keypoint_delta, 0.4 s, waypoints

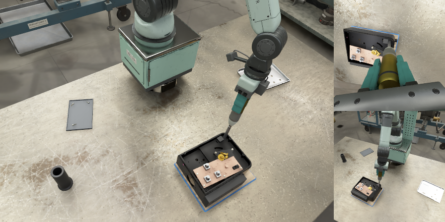R 278 598 488, -5 99 -14, 63 14 76, 33. Camera 829, 6 80 60, 100 -8 0

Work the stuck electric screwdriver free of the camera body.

R494501507525503521484494471
